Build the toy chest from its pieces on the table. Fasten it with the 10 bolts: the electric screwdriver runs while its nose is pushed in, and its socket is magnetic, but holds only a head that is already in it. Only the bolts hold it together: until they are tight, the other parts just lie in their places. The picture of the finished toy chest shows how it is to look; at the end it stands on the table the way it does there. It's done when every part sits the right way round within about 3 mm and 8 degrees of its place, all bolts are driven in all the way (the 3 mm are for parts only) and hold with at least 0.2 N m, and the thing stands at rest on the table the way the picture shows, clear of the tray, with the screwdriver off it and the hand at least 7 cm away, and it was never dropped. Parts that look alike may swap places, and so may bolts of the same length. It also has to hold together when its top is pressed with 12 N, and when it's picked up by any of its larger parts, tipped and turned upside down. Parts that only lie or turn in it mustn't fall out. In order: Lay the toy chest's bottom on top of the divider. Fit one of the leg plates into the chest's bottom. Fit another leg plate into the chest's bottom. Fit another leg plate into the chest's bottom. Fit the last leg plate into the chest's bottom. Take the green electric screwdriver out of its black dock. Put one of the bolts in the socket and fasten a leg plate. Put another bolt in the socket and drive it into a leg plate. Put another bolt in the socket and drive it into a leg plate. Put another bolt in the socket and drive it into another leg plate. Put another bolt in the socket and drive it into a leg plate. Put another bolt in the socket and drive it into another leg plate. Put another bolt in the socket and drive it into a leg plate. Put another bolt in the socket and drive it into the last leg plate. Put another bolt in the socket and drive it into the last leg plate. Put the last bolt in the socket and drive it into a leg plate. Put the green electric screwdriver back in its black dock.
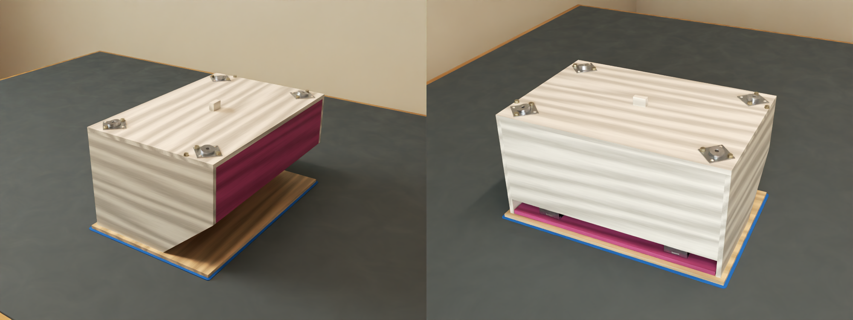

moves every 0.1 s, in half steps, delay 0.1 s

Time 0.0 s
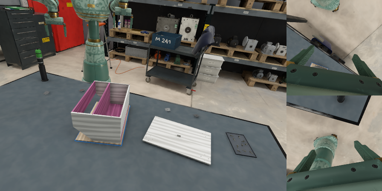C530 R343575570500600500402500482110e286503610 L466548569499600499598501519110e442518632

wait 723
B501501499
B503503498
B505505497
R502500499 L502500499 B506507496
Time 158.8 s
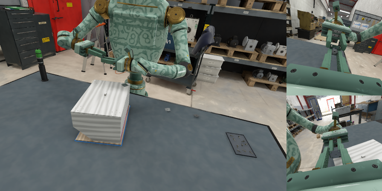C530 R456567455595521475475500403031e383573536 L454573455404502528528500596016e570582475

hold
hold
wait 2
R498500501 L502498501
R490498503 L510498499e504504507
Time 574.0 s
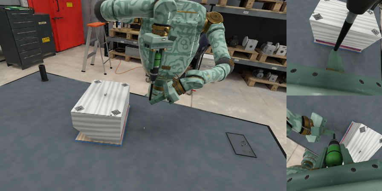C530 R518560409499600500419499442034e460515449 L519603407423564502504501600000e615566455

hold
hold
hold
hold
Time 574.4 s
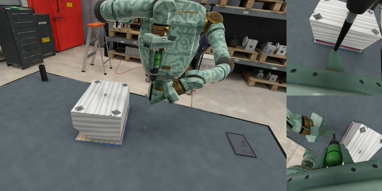C530 R517560409499600500419499442034e459515449 L520603407423564502503501600000e616566455

hold
hold
hold
hold
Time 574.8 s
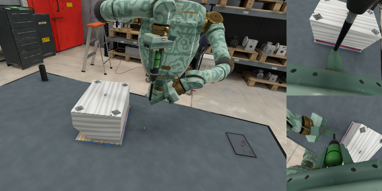C530 R517560409499600500419499442034e459515449 L519603407423564502504501600000e615566455

hold
hold
hold
hold
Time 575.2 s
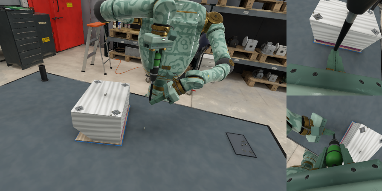C530 R517560409499600500419499442034e459515449 L519603408423564502504501600000e615566455

hold
hold
hold
hold
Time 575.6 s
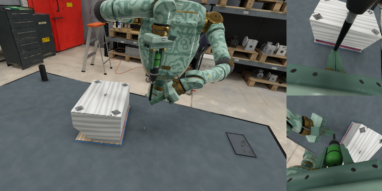C530 R517560409499600500419499442034e459515449 L519603408423564502504501600000e615566455

R501500502
R501498504
hold
hold
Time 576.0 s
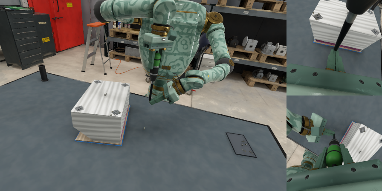C530 R517560409499600499419499442034e459515449 L519603408423564502504501600000e615566455

R501498502
hold
hold
hold
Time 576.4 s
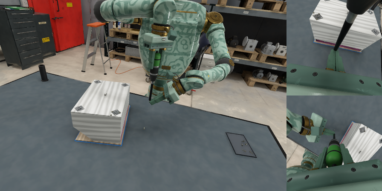C530 R517560409499600500419499442034e459515449 L519603407423564502504501600000e615566455

hold
hold
hold
hold
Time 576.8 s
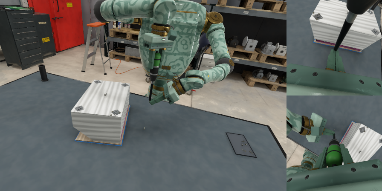C530 R517560409499600500419499442034e459515449 L519603408423564502503501600000e615566455

hold
hold
hold
hold
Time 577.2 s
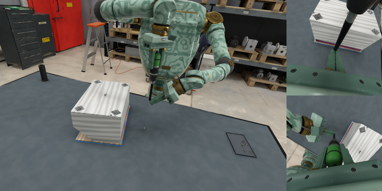C530 R517560409499600500419499442034e459515449 L520603407423564502504501600000e615566455

hold
hold
hold
hold
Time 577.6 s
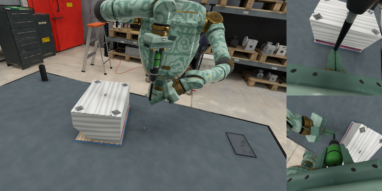C530 R517560409499600500419499442034e459515449 L519603408423564502504501600001e615566455

hold
hold
hold
hold
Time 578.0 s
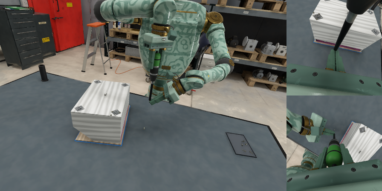C530 R517560409499600500419499442034e459515449 L520603408423564502504501600001e615566455

hold
hold
hold
hold
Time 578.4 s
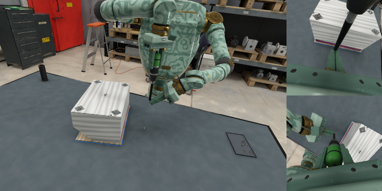C530 R517560409499600500419499442034e459515449 L520603407423564502504501600000e615566455

hold
hold
hold
hold
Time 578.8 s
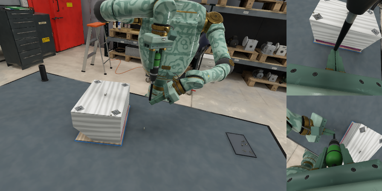C530 R517560409499600500419499442034e459515449 L519603408423564502504501600000e615566455

hold
hold
hold
hold
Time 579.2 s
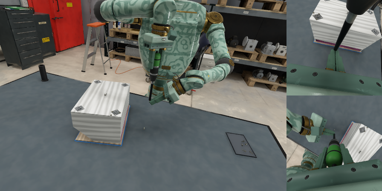C530 R517560409499600499419499442034e459515449 L519603407423564502504501600000e615566455

hold
hold
hold
hold
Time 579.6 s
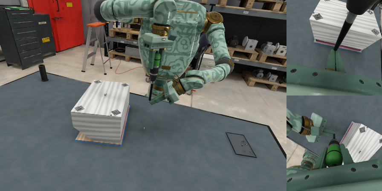C530 R517560409499600500419499442034e459515449 L520603407423564502504501600000e615566455

hold
hold
hold
hold
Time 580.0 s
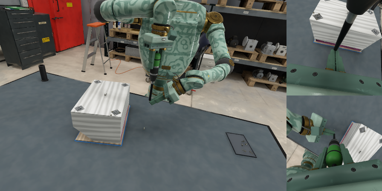C530 R517560409499600500419499442034e459515449 L519603408423564502504501600000e615566455

hold
hold
hold
L501496502500500500514
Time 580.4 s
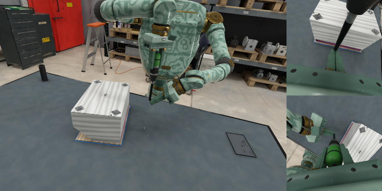C530 R517560409499600500419499442034e459515449 L519603408423564502504501600000e615566455

L500498500500498500509
hold
hold
hold
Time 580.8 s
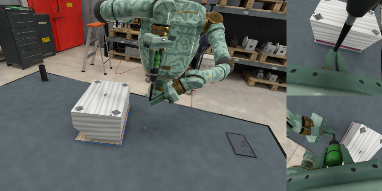C530 R518560409499600500419499442034e459516449 L519603407423564502503501600009e616566455

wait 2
R501490502 L507500502
R501480502 L517500501500500500503
R489468499 L532500501499500498503
R474458496 L544500499501500496496
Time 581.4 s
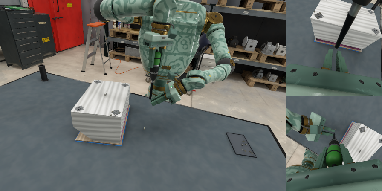C530 R516556409500600500419500442034e459513449 L524603407424565501503501600006e618566455

R447458491 L564504497502498493500
R420464485 L584506495503496489500
R402474482 L599508495502496485500
R396480482e448506528 L607510494504496484500
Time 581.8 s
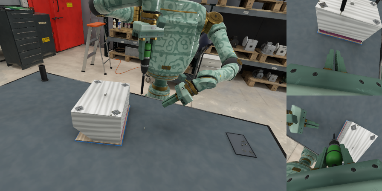C530 R501550406500600500419500442034e450510454 L540604406429570500500499600006e630564457

R394488482 L611512493504496484500
R392494481 L611512495503494482500
R392500481 L612516497503494482500
R391500479 L613516493503494482500
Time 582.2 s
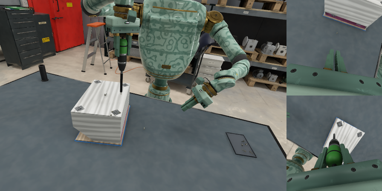C530 R476549401500600500419500442034e441512459 L567608405439579499495497600006e644559461

R391506479 L613516493504494484500
R390510481 L613516495504494484500
R394516482 L611518495503494482500
R399522483 L611520493501494483500
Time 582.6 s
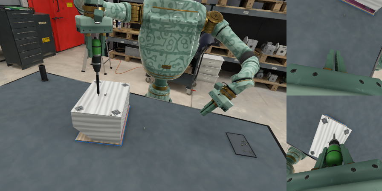C530 R455551397500600501419500442034e436515463 L588611403448585498490496599006e654555466

R418530485 L611524493501494483500
R445536490 L611526493501494483500
R473534494 L609526494501494483500
R493524498 L609528494501494483500
